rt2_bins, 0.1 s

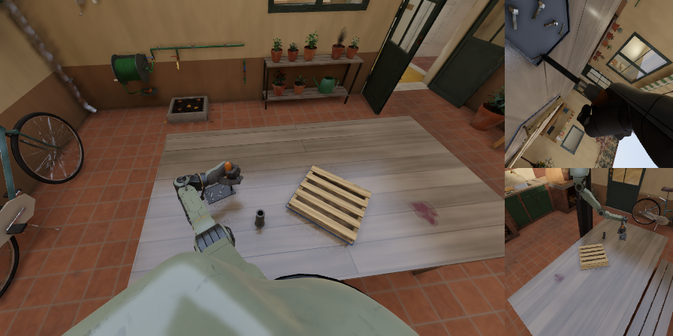R 385 482 152, 58 -81 -4, 81 59 -2, 0, tips 44 75 123, 27 48 79, 7 48 78, -14 45 71. Base. Head 50 50. Camera 80 59 845, 41 49 -77, 76 -64 0

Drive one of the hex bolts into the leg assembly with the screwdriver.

0 129 129 128 129 129 132 255 128 128 128 128 128 128 128 128 128 128 128 127 128 128 128 128 128
